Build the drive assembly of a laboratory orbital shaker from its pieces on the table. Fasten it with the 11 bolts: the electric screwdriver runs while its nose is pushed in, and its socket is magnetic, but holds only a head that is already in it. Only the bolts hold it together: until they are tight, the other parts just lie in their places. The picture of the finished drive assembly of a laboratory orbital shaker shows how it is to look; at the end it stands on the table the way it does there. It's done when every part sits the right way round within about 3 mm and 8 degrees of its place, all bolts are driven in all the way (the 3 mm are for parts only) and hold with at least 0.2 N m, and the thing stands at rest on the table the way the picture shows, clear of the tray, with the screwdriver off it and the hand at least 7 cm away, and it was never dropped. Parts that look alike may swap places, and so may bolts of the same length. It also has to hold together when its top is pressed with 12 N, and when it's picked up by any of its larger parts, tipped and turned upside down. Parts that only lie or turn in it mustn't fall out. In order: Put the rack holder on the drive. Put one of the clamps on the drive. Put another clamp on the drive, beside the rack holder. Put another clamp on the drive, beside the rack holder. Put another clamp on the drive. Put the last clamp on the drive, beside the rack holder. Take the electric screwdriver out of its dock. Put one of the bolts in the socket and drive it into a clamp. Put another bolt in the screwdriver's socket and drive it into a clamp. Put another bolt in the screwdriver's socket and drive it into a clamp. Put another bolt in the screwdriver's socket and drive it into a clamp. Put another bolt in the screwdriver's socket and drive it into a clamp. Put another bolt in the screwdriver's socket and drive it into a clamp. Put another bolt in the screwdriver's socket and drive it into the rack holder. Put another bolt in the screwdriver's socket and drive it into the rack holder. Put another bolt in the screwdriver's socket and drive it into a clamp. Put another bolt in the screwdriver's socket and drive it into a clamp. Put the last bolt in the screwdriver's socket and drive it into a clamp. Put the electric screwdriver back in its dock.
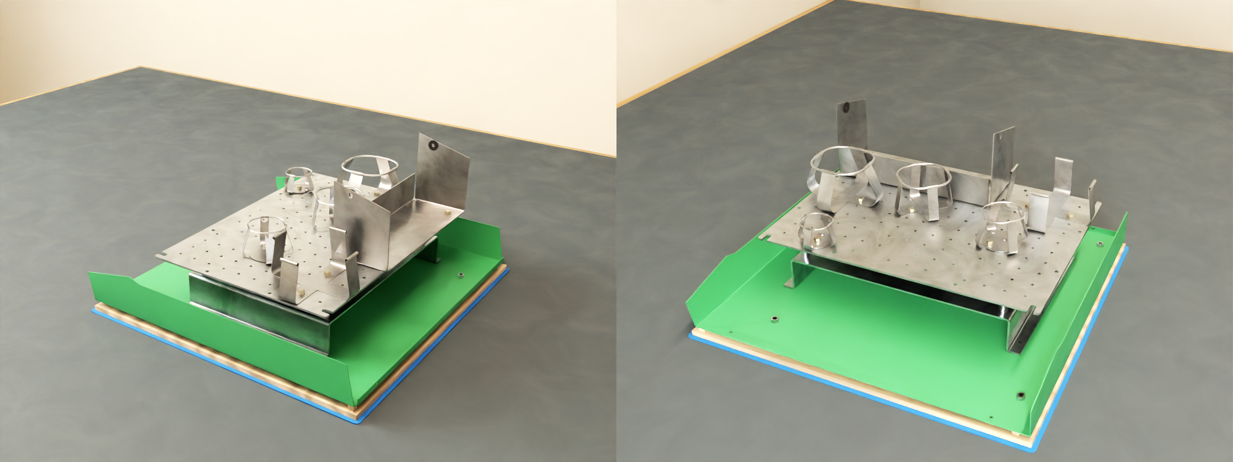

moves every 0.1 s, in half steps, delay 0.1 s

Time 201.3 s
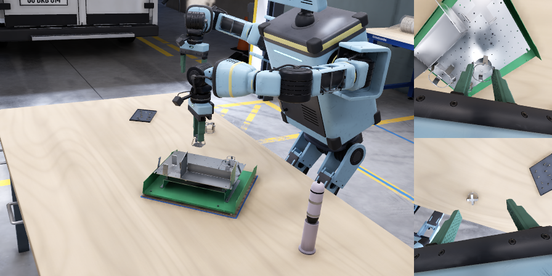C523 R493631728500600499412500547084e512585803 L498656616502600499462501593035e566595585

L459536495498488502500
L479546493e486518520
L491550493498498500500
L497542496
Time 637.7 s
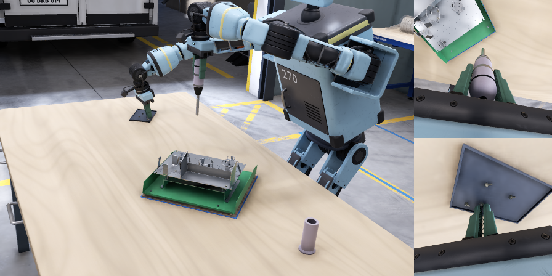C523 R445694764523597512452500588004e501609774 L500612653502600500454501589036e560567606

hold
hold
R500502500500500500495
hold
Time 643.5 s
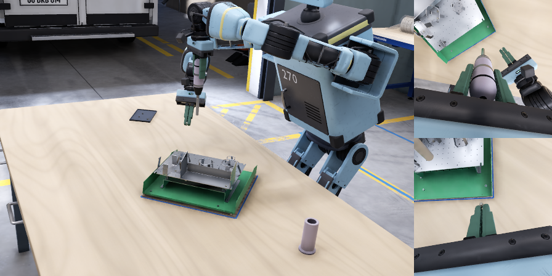C523 R491665671491578438401500514002e502604780 L500612653502600501454500589036e559568606

L484512500514502500500
L474524499524502499500
L464532499534502496500
L459534497538504495500
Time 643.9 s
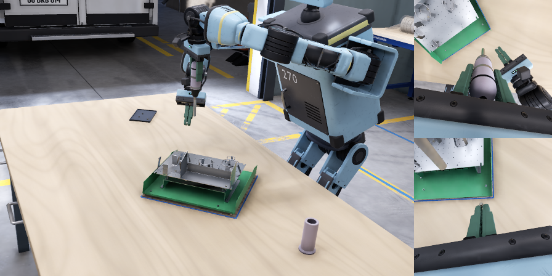C523 R491665671491578438401500514002e502604780 L496616653503599515455488588036e558575605

L464532499534504498500
L474530503524502499500
L487526508514500500500
L495518509
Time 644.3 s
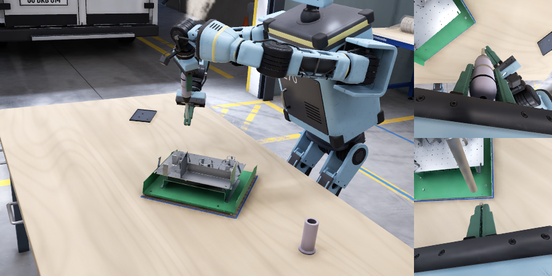C523 R491665671491578438401500514002e502604780 L489623653506593536456470585036e556583606

L499510504
hold
L502500500
hold
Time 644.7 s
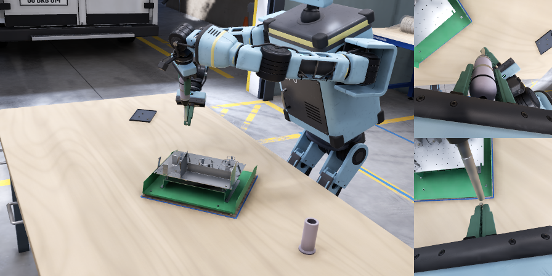C523 R491665671491578438401500514002e502604780 L488625654506593537456469584036e556584606

hold
hold
hold
hold
hold
hold
hold
hold
hold
L500498500
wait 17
L500500502
L503504504
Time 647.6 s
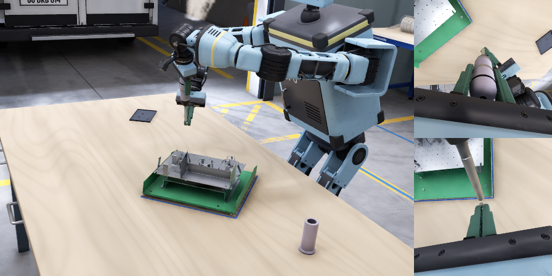C523 R491665671491578438401500514002e502604780 L488626654506593537456469584036e556585606

L505506505
R500498500 L504506503
L504506503
L502504502
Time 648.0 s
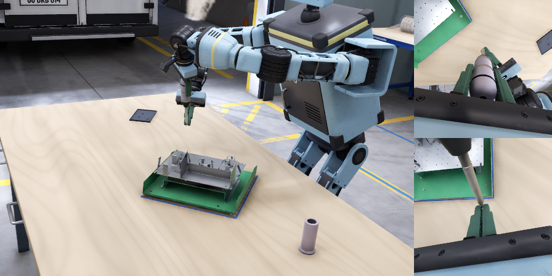C523 R491664671491578438401500514002e502604780 L489628655506593537456469584036e557586605

L500502502
L500502500
L500504502
hold
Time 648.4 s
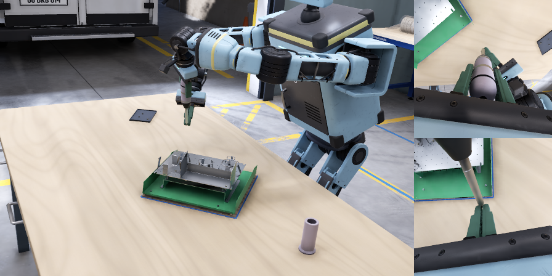C523 R491665671491578438401500514002e502604780 L489628655506593537456469584036e557586605

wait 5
L500502502
L501506504
L501508504e501498504
L501508504
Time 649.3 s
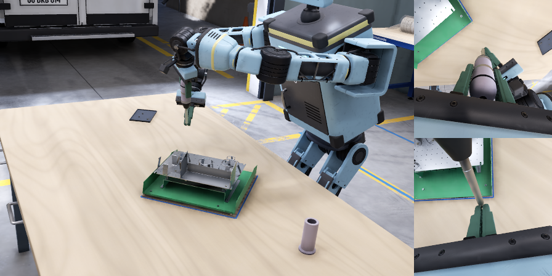C523 R491665671491578438401500514002e502604780 L489629656506593537456469584036e557586606

L501506506
hold
L503504506
hold
